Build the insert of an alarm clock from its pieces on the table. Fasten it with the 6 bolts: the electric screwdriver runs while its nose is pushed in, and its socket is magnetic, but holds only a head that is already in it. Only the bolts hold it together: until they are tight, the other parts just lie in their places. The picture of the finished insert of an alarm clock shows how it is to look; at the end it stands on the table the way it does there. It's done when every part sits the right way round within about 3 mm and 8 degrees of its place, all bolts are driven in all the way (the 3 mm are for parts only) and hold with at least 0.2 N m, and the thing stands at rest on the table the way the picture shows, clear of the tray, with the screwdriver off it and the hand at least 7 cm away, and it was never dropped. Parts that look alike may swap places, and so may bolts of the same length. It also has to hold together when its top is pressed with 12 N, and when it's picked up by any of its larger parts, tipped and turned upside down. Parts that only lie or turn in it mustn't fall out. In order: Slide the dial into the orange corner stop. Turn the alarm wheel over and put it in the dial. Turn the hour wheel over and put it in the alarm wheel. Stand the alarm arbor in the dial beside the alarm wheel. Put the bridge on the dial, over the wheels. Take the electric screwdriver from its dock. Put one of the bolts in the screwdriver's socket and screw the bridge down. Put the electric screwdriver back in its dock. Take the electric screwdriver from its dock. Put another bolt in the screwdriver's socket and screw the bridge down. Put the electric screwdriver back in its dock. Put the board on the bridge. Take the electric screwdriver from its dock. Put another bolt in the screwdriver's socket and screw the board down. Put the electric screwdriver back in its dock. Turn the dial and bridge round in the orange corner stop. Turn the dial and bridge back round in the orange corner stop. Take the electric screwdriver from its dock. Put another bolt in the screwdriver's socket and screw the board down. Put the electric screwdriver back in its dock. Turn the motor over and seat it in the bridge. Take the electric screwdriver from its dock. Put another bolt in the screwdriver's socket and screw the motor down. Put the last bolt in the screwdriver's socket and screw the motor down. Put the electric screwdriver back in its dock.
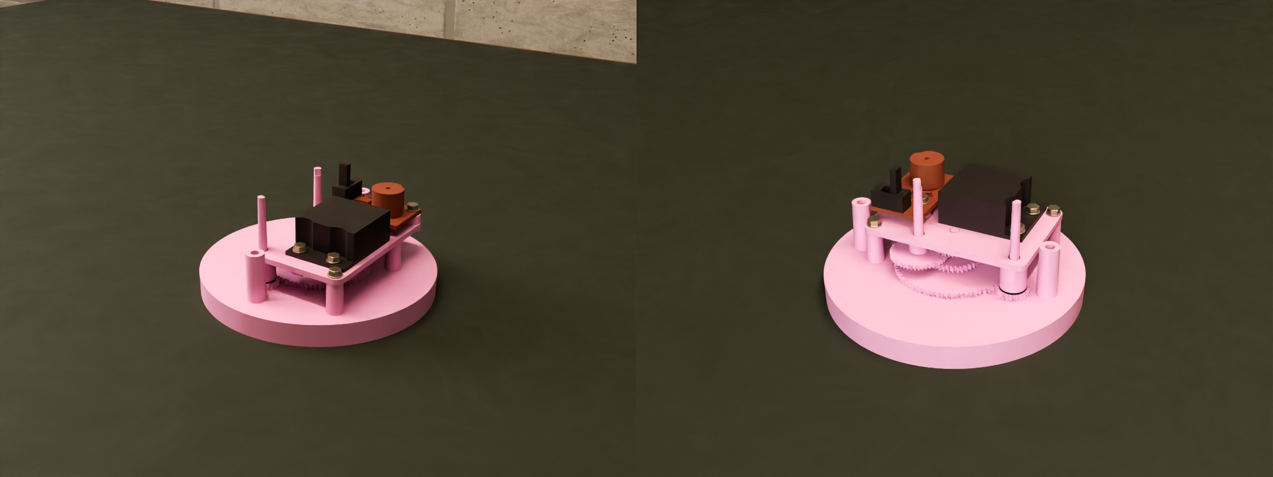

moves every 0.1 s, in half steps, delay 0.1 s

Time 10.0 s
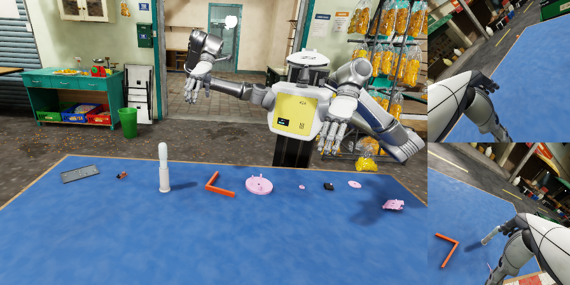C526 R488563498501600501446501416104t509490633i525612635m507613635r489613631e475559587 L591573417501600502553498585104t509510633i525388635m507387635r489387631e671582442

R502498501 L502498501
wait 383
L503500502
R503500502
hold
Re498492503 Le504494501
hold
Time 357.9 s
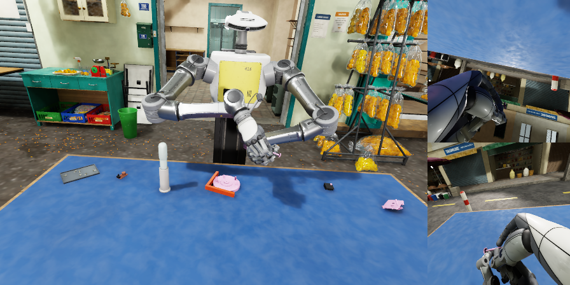C526 R553592433569572493483506402000t518541622i519561624m507547580r489544572e441574491 L557594433559460430545444570000t519455622i520444624m507452572r489455564e621579489

Rt500501500i500495500 Lt498497499
Rt500502499i500498498m500500499r500500499 Lt498497499
R500498503m500500497r500500497 Lt498497499
Lt498497498
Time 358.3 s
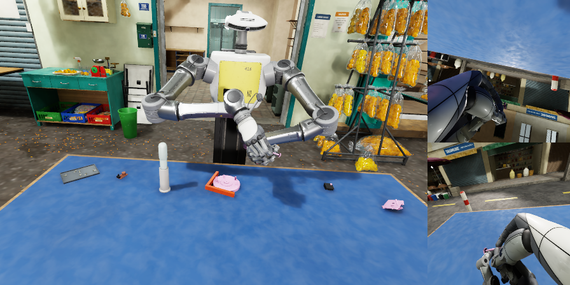C526 R553592433569572493483506402000t518542623i519559624m507547580r489544571e441574491 L557594433559460430545444570000t519455622i520444624m507452572r489455564e621579489

Rm500500497r500500497 Lt498497498
Rm500500497r500500498 Lt498497499
Lt498497499
Rr500501499 Lt498497499
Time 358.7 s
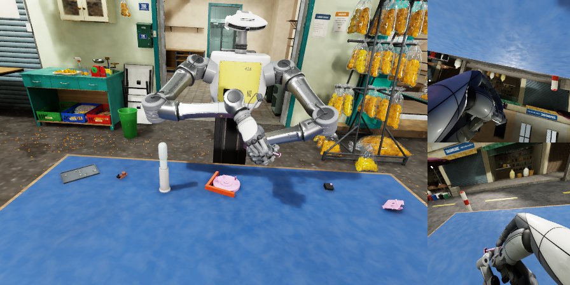C526 R553592433569572493483506402000t518542622i519559623m507547576r489544568e441574491 L557594433559460430545444570000t519455622i520444624m507452572r489455564e621579489

Lt498497499
Lt498497499
Ri500498500 Lt498497499
Lt498497499
Lt498497499
Rt500503499 Lt498497499
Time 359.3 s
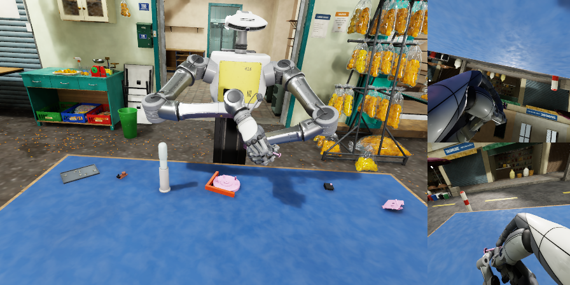C526 R553592433569572493483506402000t518542622i519559624m507547575r489545567e441574491 L557594433559460430545444570000t519455622i520444624m507452572r489455564e621579489

Rt500503499 Lt498497499
Rt500503499 Lt498497499
Rt500503499 Lt498497499
Rt500503499 Lt498497499
Rt500503499 Lt498497499
Rt500502499 Lt498497499
Ri501497498 Lt498497499
Lt498497499
Rt500503499 Lt498497499
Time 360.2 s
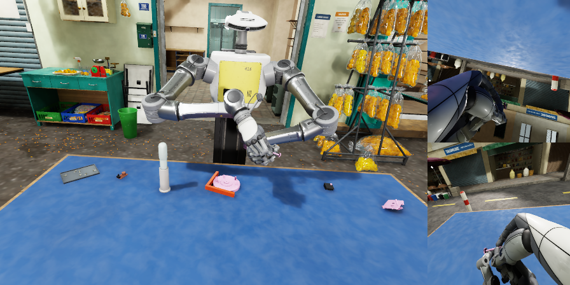C526 R553592433569572493483506402000t518543622i519559624m507547575r489545567e441574491 L557594433559460430545444570000t519455622i520444624m507452572r489455564e621579489

Rt500503499i500498499 Lt498497499
Rt500503499 Lt498497499
Rt500503499 Lt498497499
Rt500503499 Lt498497499
Rt500503499 Lt498497499
Rt500503499 Lt498497499
Rt500503499 Lt498497499
Rt500503499 Lt498497499
Rt500503499 Lt498497499
Rt500503499 Lt498497499
Rt499503499 Lt498497499
Rt499503499 Lt498497499
Rt499503499 Lt498497499
Rt499503499 Lt498497499
Rt499503499 Lt498497499
Rt499503499 Lt498497499
Rt499503499 Lt498497499
Rt499503499 Lt498497499
Rt499503499 Lt498497499
Rt499503499 Lt498497499
Rt499503499 Lt498497499
Rt499503499 Lt498497499
Rt499503499 Lt498497499
Rt499503499 Lt498497499
Rt499503499 Lt498497499
Rt499503499 Lt498497499
Rt499503499 Lt498497499
Rt499503499 Lt498497499
Rt499503499 Lt498497499
Rt499503499 Lt498497499
Rt499503499 Lt498497499
Rt499503499 Lt498497499
Rt499503499 Lt498497499
Rt499503499 Lt498497499
Rt499503499 Lt498497499
Rt499503499 Lt498497499
Rt499503499 Lt498497499
Rt499503499 Lt498497499
Rt499503499 Lt498497499
Rt499503499 Lt498497499
Rt499503499 Lt498497499
Rt499503499 Lt498497499
Rt499503499 Lt498497499
Rt499503499 Lt498497499
Rt499503499 Lt498497499
Rt499503499 Lt498497499
Rt499503499 Lt498497499
Rt499503499 Lt498497499
Rt499503499 Lt498497499
Rt499503499 Lt498497499
Rt499503499 Lt498497499
Rt499503499 Lt498497499
Rt499503499 Lt498497499
Rt499503499 Lt498497499
Rt499503499 Lt498497499
Rt499503499 Lt498497499
Rt499503499 Lt498497499i500505497
Rt499503499 Lt498497499
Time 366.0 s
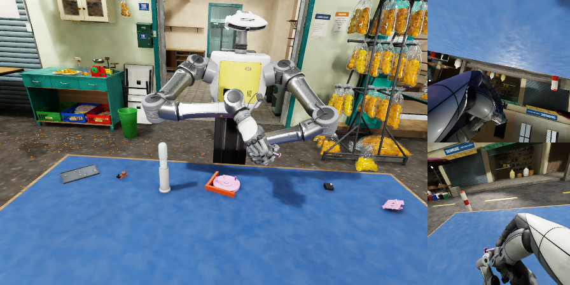C526 R553592433569572493483506402000t518543622i519559624m507547575r489545567e441574491 L557594433559460430545444570000t519455622i520444624m507452572r489455564e621579489

Rt499503499 Lt498497499
Rt499503499 Lt498497499
Rt499503499 Lt498497499
Rt499503499 Lt498497499
Rt499503499 Lt498497499
Rt499503499 Lt498497499
Rt499503499 Lt498497499
Rt499503499 Lt498497499
Rt499503499 Lt498497499
Rt499503499 Lt498497499
Rt499503499 Lt498497499
Rt499503499 Lt498497499
Rt499503499 Lt498497499
Rt499503499 Lt498497499
Rt499503499 Lt498497499
Rt499503499 Lt498497499
Rt499503499 Lt498497499
Rt499503499 Lt498497499
Rt499503499 Lt498497499
Rt499503499 Lt498497499
Rt499503499 Lt498497499
Rt499503499 Lt498497499
Rt499503499 Lt498497499
Rt499503499 Lt498497499
Rt499503499 Lt498497499
Rt499503499 Lt498497499
Rt499503499 Lt498497499
Rt499503499 Lt498497499
Rt499503499 Lt498497499
Rt499503499 Lt498497499
Rt499503499 Lt498497499
Rt499503499 Lt498497499
Rt499503499 Lt498497499
Rt499503499 Lt498497499
Rt499503499 Lt498497499
Rt499503499 Lt498497499
Rt499503499 Lt498497499
Rt499503499 Lt498497499
Rt499503499 Lt498497499
Rt499503499 Lt498497499
Rt499503499 Lt498497499
Rt499503499 Lt498497499
Rt499503499 Lt498497499
Rt499503499 Lt498497499
Rt499503499 Lt498497499
Rt499503499 Lt498497499
Rt499503499 Lt498497499
Rt499503499 Lt498497499
Rt499503499 Lt498497499
Rt499503499 Lt498497499
Rt499503499 Lt498497499
Rt499503499 Lt498497499
Rt499503499 Lt498497499
Rt499503499 Lt498497499
Rt499503499 Lt498497499
Rt499503499 Lt498497499
Rt499503499 Lt498497499
Rt499503499 Lt498497499
Rt499503499 Lt498497499
Rt499503499 Lt498497499
Rt499503499 Lt498497499
Rt499503499 Lt498497499
Rt499503499 Lt498497499
Rt499503499 Lt498497499
Rt499503499 Lt498497499
Rt499503499 Lt498497499
Rt499503499 Lt499498499i501504498
Rt499503499 Lt499499500i500502499
Rt499503499 Lt500501500i500499500
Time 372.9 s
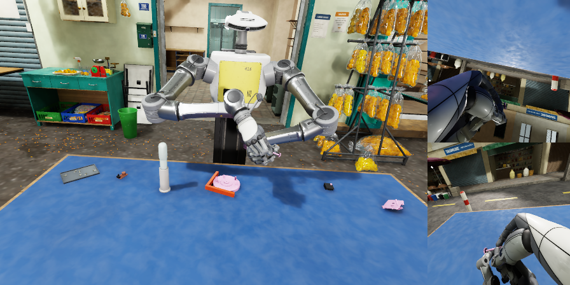C526 R553592433569572493483506402000t518543622i519559624m507547575r489545567e441574491 L557594433559460430545444570000t519456622i519444624m507452572r489455564e621579489

Rt499503499
Rt499503499 Lt500501500i500498500
Rt499503499 Lt499504500i499495500m500500502r500501503
Rt499503499 Lt499506500i499494500m500501503
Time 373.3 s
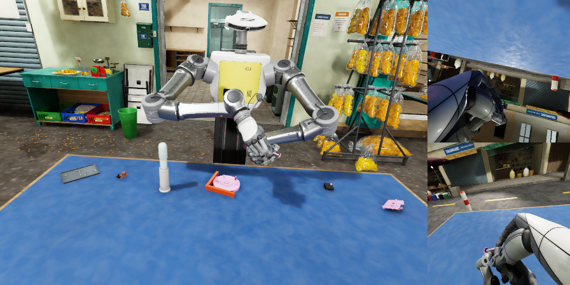C526 R553592433569572493483506402000t518543622i519559624m507547575r489545567e441574491 L557594433559460430545444570000t519456622i520442624m507452572r489455564e621579489

Rt499503499 Lt499509500i499492500m500502504r500501505
Rt499503499 Li499494500m499501504r500500504
Rt499503499 Lm499501503
Rt499503499 Lm500500502r500500502
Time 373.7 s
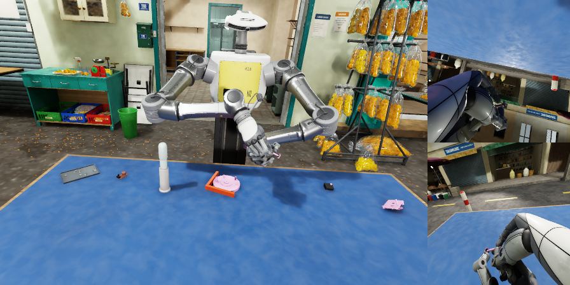C526 R553592433569572493483506402000t518543622i519559624m507547575r489545567e441574491 L557594433559460430545444570004t517465622i518434624m507454576r489456569e621579489

Rt499503499 Lm500500502
Rt499503499 Lm500499502
Rt499503499
Rt499503499
Rt499503499 Lm500499501
Rt499503499 L500500503
Rt499503499 L495504507
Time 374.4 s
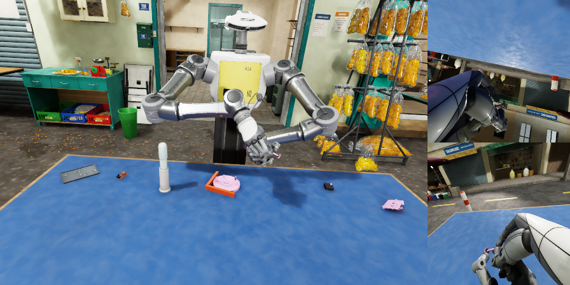C526 R553592433569572493483506402000t518543622i519559624m507547575r489545567e441574491 L557594433559460430545444570007t517466622i518432624m507453580r489456571e621579489

Rt499503499 L490506515
Rt499503499 L488508521
R498498503500498500500t499503499 L493510524
R488498506499498504500t499503499 L515502520
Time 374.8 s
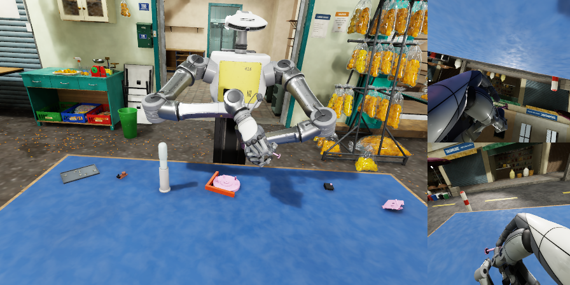C526 R553592433569572493483506402000t518543622i519559624m507547575r489545567e441574491 L555596436559460430545444569007t517466622i518432624m507453580r489456571e619581489

R474498509499498509500t499503499e479480502 L542492513e540486506
R449500511496494517500t499503499 L571482506
R426504512494492523500t499503499 L589474501
R414502515495490528500t499503499 L586478496502500501500
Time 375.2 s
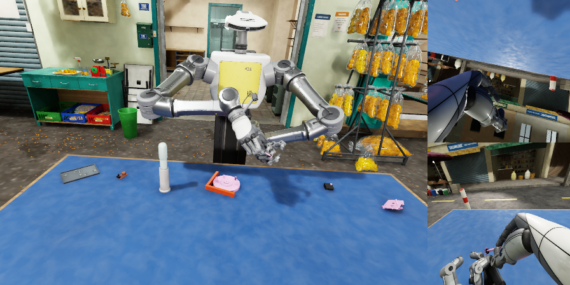C526 R544593434562578493486502401000t518543622i519559624m507547575r489545567e436570492 L566594438559460429545444569007t517466622i518432624m507453580r489456571e628579491

R409502519494490533500t499503499e435446523 L569490492505500503500e568468525
R413502520494490533500t499503499 L544510489510502510500
R423506519494488533500t499503499 L520530485519506515500
R444516514493488534500t499503499 L501546481523508519500
